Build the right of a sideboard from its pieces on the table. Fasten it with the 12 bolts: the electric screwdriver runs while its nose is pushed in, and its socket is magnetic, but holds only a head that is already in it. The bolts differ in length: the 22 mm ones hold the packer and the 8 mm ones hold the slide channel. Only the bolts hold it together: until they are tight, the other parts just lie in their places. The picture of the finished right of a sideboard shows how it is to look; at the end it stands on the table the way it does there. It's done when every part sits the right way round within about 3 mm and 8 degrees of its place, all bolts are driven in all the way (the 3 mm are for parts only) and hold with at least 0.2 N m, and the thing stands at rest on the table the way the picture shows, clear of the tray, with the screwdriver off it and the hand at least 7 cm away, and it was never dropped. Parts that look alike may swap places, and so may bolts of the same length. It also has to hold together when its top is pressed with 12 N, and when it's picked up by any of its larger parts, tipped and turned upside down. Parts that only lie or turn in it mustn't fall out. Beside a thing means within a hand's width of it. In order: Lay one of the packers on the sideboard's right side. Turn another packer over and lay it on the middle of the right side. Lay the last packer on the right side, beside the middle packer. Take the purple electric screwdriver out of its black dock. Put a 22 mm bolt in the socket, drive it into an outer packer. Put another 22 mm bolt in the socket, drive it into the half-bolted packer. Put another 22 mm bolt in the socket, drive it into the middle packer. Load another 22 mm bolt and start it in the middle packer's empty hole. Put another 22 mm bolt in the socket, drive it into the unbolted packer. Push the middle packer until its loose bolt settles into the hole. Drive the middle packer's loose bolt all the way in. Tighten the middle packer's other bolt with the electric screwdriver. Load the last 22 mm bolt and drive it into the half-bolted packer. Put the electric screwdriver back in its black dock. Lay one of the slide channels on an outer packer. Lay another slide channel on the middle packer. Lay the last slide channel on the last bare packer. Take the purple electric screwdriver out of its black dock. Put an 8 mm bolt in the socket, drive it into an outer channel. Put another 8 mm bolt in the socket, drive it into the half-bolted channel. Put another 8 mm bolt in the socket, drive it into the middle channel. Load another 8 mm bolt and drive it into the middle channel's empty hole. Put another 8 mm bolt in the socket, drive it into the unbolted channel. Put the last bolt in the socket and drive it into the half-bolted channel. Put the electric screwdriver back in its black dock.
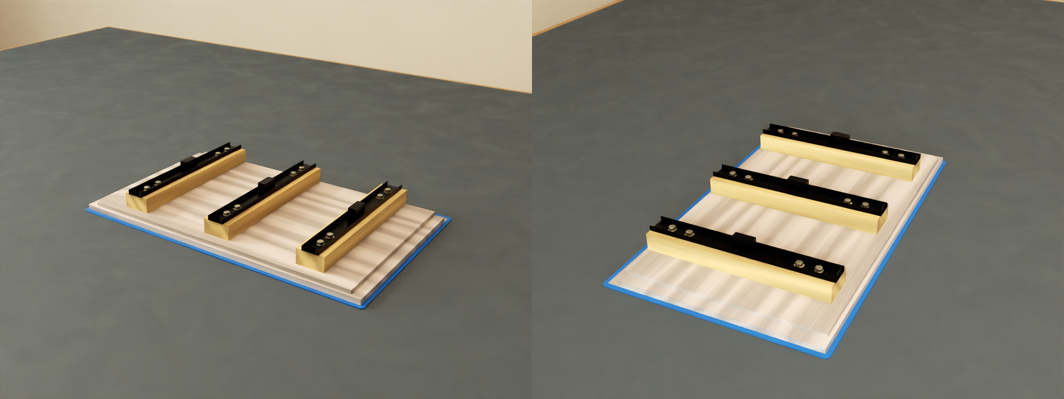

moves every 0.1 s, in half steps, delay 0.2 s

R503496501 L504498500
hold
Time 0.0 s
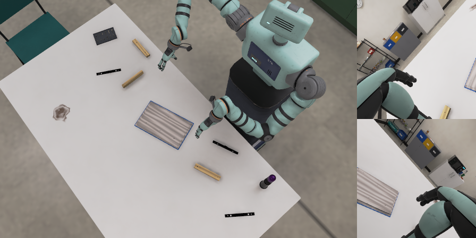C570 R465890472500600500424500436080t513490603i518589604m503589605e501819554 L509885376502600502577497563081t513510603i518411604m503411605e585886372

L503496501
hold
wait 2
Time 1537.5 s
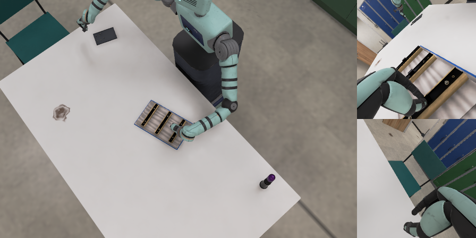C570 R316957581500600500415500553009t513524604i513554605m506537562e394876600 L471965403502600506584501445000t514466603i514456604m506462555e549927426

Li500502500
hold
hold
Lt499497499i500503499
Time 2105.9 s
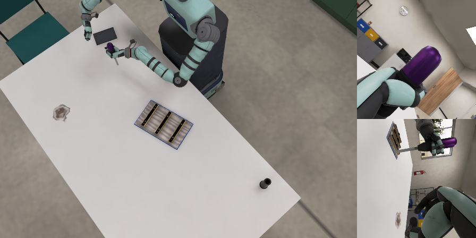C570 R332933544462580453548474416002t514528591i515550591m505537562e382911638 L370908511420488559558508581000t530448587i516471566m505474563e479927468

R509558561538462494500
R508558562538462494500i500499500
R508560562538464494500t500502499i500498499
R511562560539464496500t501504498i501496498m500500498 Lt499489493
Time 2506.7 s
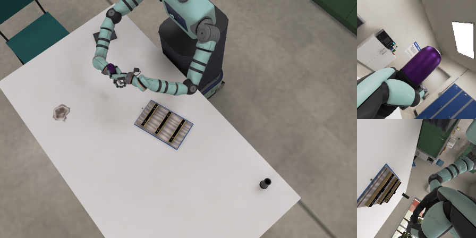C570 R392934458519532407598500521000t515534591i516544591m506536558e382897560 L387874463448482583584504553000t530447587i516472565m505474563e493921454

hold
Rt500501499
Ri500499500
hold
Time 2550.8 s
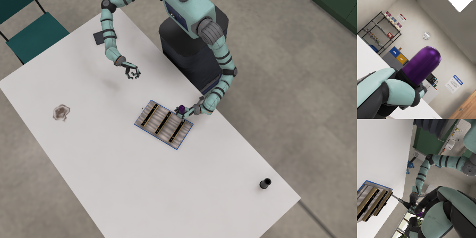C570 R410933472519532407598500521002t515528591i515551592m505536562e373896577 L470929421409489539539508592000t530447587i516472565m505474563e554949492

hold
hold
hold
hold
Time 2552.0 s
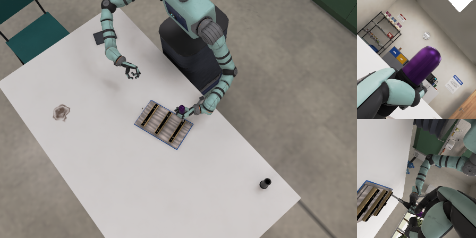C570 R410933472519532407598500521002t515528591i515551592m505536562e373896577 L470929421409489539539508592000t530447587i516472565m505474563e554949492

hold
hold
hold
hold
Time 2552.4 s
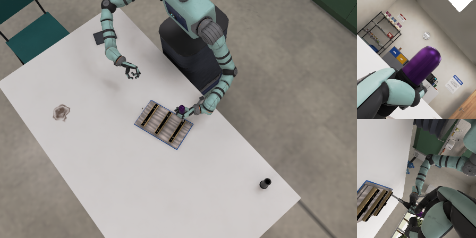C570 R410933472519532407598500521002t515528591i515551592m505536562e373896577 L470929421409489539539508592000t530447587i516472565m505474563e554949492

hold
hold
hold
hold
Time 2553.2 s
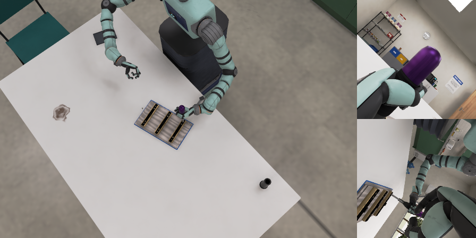C570 R410933472519532407598500521002t515528591i515551592m505536562e373896577 L470929421409489539539508592000t530447587i516472565m505474563e554949492

hold
hold
hold
hold
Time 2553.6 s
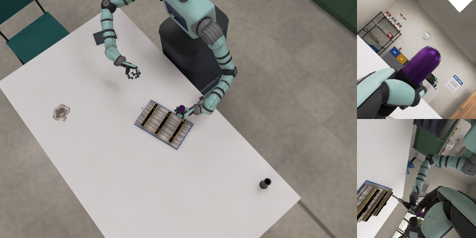C570 R410933472519532407598500521002t515528591i515551592m505536562e373896577 L470929421409489539539508592000t530447587i516472565m505474563e554949492

hold
hold
hold
hold
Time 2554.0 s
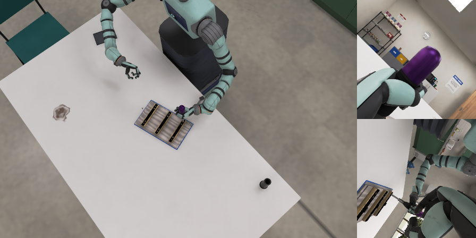C570 R410933472519532407598500521002t515528591i515551592m505536562e373896577 L470929421409489539539508592000t530447587i516472565m505474563e554949492

hold
hold
hold
hold
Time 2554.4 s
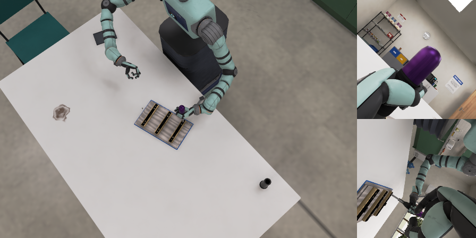C570 R410933472519532407598500521002t515528591i515551592m505536562e373896577 L470929421409489539539508592000t530447587i516472565m505474563e554949492

hold
hold
hold
hold
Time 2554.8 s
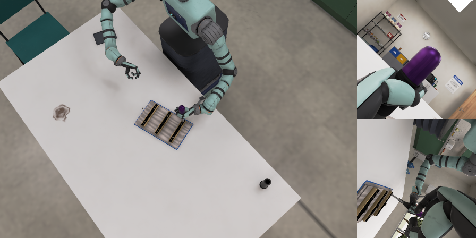C570 R410933472519532407598500521002t515528591i515551592m505536562e373896577 L470929421409489539539508592000t530447587i516472565m505474563e554949492

hold
hold
hold
hold
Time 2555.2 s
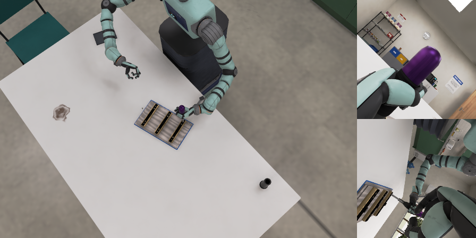C570 R410933472519532407598500521002t515528591i515551592m505536562e373896577 L470929421409489539539508592000t530447587i516472565m505474563e554949492

hold
hold
hold
hold
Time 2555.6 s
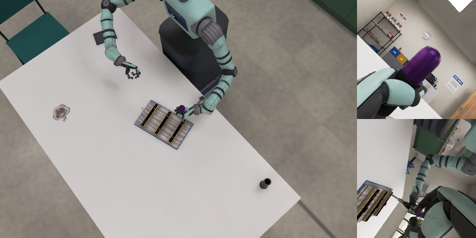C570 R410933472519532407598500521002t515528591i515551592m505536562e373896577 L470929421409489539539508592000t530447587i516472565m505474563e554949492

hold
hold
hold
hold
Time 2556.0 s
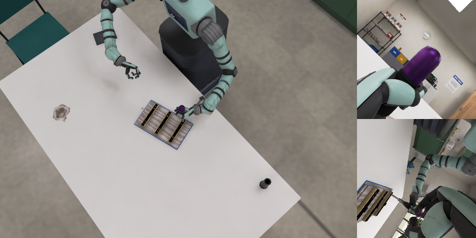C570 R410933472519532407598500521002t515528591i515551592m505536562e373896577 L470929421409489539539508592000t530447587i516472565m505474563e554949492

hold
hold
L501498502
L500502500
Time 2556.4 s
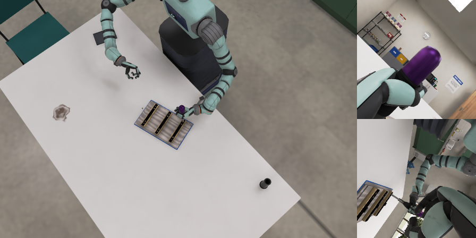C570 R410933472519532407598500521002t515528591i515551592m505536562e373896577 L470929421409489539539508592000t530447587i516472565m505474563e554949492

L498506501m499486484
hold
L501502502501500502500
L503502501
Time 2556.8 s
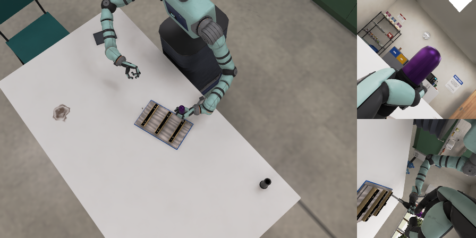C570 R410933473519532407598500521002t515528591i515551592m505536562e373896576 L470930421409490539539508592000t530447587i516472565m504474563e553949491

L501504502i501491476
hold
L501502502m501487484
hold
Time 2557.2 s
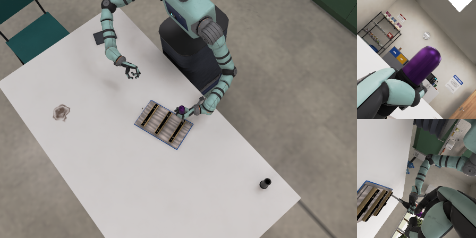C570 R410933472519532407598500521002t515528591i515551592m505536562e373896576 L470931421409489539539508592000t530447587i516472565m504474563e553949492

L500504500
hold
hold
hold
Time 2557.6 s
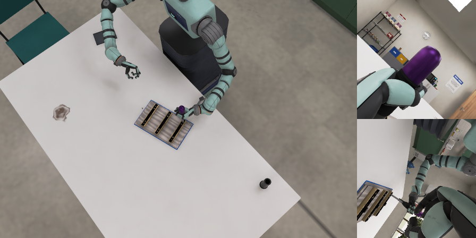C570 R410933472519532407598500521002t515528591i515551592m505536562e373896576 L470931421409490539539508592000t530447587i516472565m505474563e553949491

L501504502
hold
hold
L501504502502500503500
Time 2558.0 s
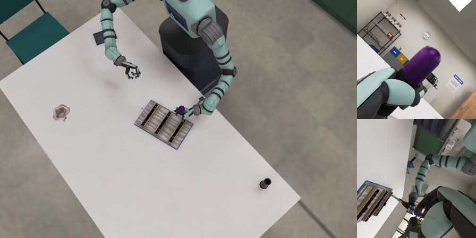C570 R410933472519532407598500521002t515528591i515551592m505536562e373896576 L470931421409490539539508592000t530447587i516472565m505474563e553949492

hold
hold
L501504502
hold
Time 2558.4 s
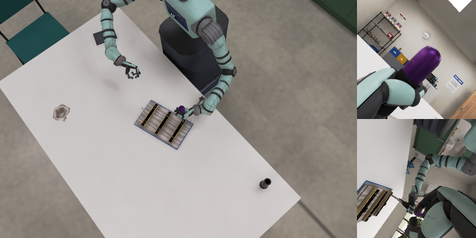C570 R410933473519532407598500521002t515528591i515551592m505536562e373896576 L470931421409490539538508592000t530447587i516472565m505474563e553949492

hold
L501504502
hold
Lm499487484
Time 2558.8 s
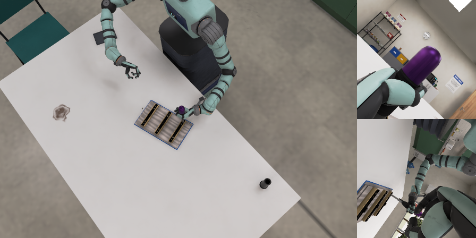C570 R410933472519532407598500521002t515528591i515551592m505536562e373896576 L470931421409490539539508592000t530447587i516472565m505474563e553949492

L501504502
hold
hold
hold
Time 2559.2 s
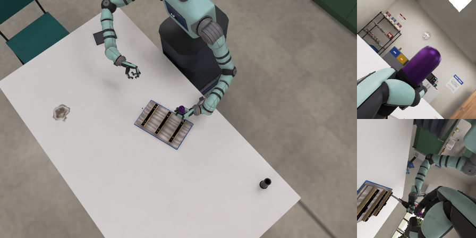C570 R410933473519532407598500521002t515528591i515551592m505536562e373896576 L470931421409490539539508592000t530447587i516472565m504474563e553949492

L501504502m500487484
hold
hold
L501506502
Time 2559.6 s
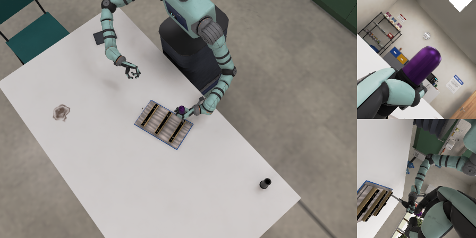C570 R410933473519532407598500521002t515528591i515551592m505536562e373896576 L470931421409490539538508592000t530447587i516472565m504474563e553949492

hold
L501504502m501487484
hold
hold
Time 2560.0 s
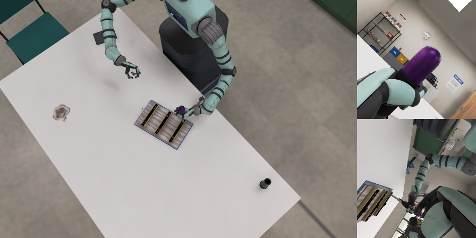C570 R410933473519532407598500521002t515528591i515551592m505536562e373896576 L470932421409490539538509592000t530447587i516472565m504474563e553949492

Li500491476
hold
hold
hold
